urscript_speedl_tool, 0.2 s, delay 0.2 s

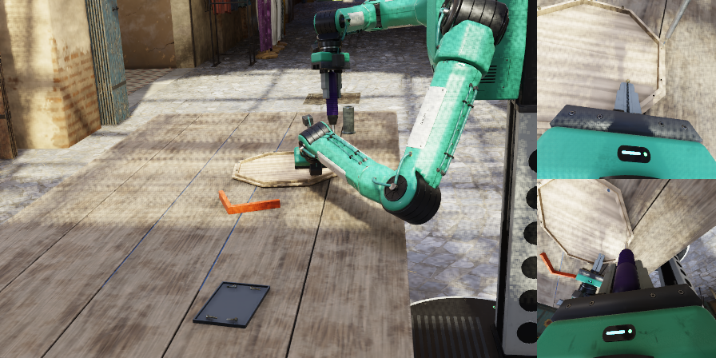R 167 386 1961, -1 97 -24, 81 14 56, 33. L 100 570 1806, 0 64 77, 100 0 -1, 2. Base. Camera 589, -2 31 95, 100 5 0

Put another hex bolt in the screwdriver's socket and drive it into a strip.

speedl(in_tool([0.003, 0.003, 0.012, 0.00, 0.00, 0.00]), a=5) # right
rq_move(201) # right
speedl(in_tool([0.000, 0.000, 0.000, 0.00, 0.00, 0.00]), a=5) # left
rq_move(255) # left
set_base([0.000, 0.000, 0.00])
